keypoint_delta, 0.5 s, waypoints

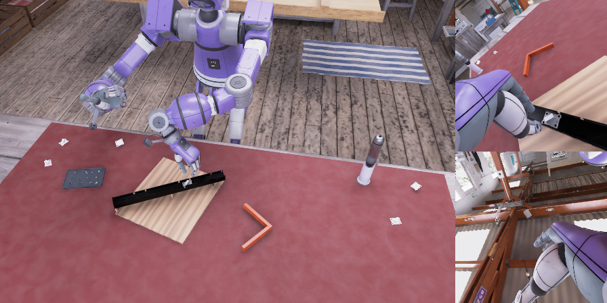R -354 619 859, -7 -73 -68, 100 -6 -3, 72, tips 15 -12 123, 15 105 124, 7 43 74, -10 40 66. L -145 984 902, 0 100 0, -90 0 43, 9, tips 15 -30 125, 15 -64 126, 7 -44 74, -10 -40 66. Base. Camera 1082, 0 70 72, 100 1 0

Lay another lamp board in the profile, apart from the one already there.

R335621517456814509359685416t500500500i500500501m500500500r500500500 L500500500504501498496501502t499501500i500500500m500500500r500500499
